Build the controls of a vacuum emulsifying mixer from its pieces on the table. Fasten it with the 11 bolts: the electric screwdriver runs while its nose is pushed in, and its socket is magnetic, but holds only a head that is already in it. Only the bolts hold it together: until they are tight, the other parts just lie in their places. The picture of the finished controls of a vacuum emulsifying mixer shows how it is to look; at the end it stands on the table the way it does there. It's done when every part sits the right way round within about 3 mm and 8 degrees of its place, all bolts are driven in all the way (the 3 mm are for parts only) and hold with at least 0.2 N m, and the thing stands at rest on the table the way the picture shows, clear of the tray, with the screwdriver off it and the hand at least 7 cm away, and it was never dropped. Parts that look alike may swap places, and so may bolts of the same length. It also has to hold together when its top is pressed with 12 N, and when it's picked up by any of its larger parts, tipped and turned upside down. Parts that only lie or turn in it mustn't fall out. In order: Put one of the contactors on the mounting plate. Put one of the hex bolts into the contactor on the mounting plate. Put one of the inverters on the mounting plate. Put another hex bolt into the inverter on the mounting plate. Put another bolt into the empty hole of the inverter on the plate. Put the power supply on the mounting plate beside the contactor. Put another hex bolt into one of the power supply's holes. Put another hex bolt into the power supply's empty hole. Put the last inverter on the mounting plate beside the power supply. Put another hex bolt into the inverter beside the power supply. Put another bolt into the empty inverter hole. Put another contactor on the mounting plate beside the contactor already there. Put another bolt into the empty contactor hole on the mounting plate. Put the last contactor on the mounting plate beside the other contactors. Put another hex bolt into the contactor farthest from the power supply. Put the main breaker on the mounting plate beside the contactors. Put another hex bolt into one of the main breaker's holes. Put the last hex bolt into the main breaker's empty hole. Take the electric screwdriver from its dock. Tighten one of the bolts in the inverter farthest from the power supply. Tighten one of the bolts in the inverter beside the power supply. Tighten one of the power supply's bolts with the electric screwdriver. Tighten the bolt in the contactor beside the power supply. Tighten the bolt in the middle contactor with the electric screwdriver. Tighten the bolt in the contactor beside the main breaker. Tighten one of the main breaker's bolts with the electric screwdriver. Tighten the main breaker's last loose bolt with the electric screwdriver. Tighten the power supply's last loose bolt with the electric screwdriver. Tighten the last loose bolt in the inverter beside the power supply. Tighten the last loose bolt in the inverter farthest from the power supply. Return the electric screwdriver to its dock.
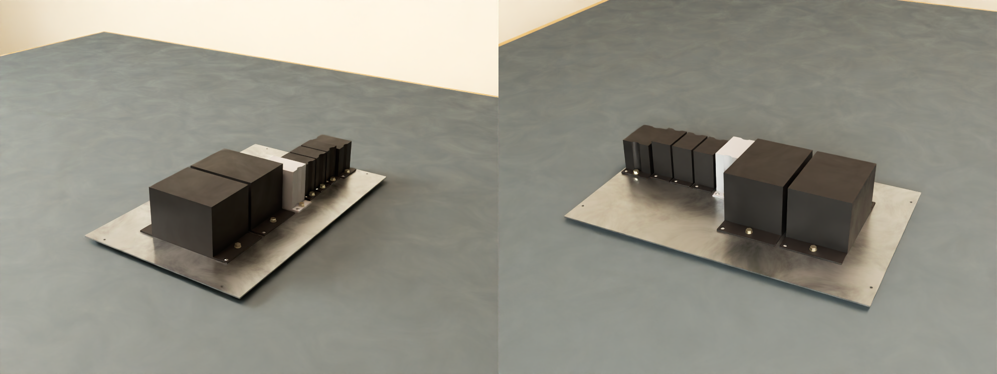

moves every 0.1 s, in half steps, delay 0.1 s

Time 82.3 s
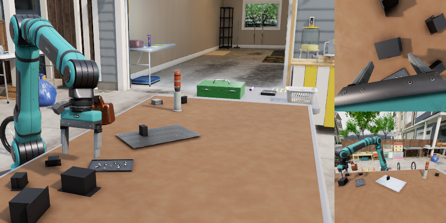C514 R436597490496599488406500534095

R497516493
hold
hold
hold
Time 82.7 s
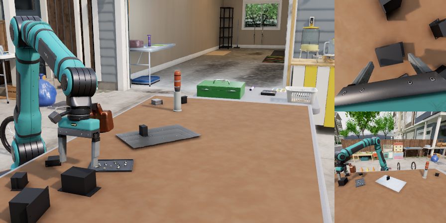C514 R436600488496599487406500534095

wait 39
R498498501
R498506501
R499516498498498501500
R500528496
R500538496
